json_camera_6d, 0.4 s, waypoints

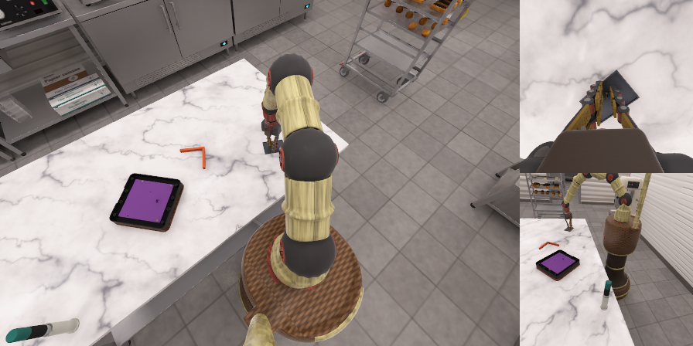R 67 -139 1190, 6 56 82, -87 -37 32, 15. Base. Camera 1004, 0 -48 -88
{"arm": {"position": [0.067, -0.139, 1.190], "rotation": [-0.483, 0.739, -0.470, -0.873, -0.368, 0.320], "gripper": 0.015}, "base": [0.000, 0.000, 0.000]}

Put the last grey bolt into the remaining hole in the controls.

{"arm": {"position": [0.067, -0.137, 1.192], "rotation": [-0.485, 0.738, -0.470, -0.872, -0.369, 0.321], "gripper": 0.007}, "base": [0.000, 0.000, 0.000]}
